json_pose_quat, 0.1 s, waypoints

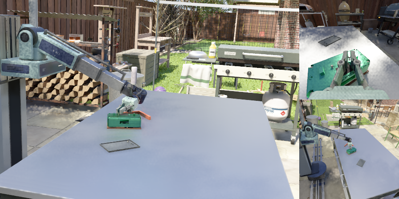R 647 -217 82, -20 -97 -16, -98 20 4, 6. Base. Camera 1143 -1907 555, -20 95 -23, 98 21 5
{"arm": {"position": [0.647, -0.217, 0.082], "rotation": [0.512, 0.491, -0.582, 0.398], "gripper": 0.006}, "base": [0.000, 0.000, 0.000]}

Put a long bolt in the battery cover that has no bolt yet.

{"arm": {"position": [0.647, -0.217, 0.079], "rotation": [0.505, 0.496, -0.584, 0.398], "gripper": 0.000}}
